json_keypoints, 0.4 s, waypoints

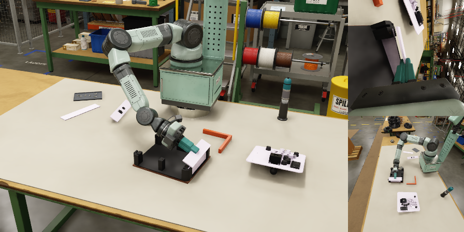R 484 168 77, 14 90 -41, 5 41 91, 2. Camera 1645 509 829, -84 -31 -45, -34 94 0
{"arm": {"points": [467.1, 59.8, 126.1, 483.1, 163.5, 66.8, 484.3, 172.6, 87.2]}}

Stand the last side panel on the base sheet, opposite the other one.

{"arm": {"points": [464.7, 42.0, 162.8, 478.8, 136.0, 88.9, 480.3, 146.8, 105.6]}}
